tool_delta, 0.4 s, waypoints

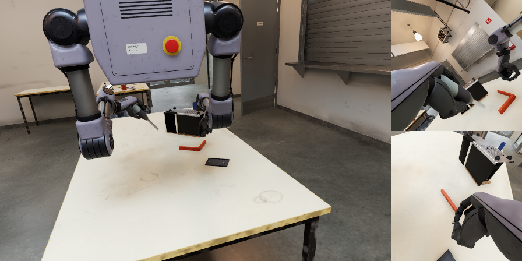R -2 487 1271, -23 91 -34, -22 29 93, 0, tips 16 40 108, 21 52 108, 5 44 65, -12 42 58, -28 39 53. L -298 309 1220, 38 74 55, -47 67 -57, 23, tips 15 -20 124, 22 -61 125, 5 -55 124, -12 -43 55, -28 -40 50. Base. Camera 591, -2 33 94, 100 7 0

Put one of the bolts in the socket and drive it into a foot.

R522521476506510504500t501501499i500496498m500500500r500500500l500500501 L538478542524518517485t506461485i498528485m500506497r500500500l500501501 B500500500
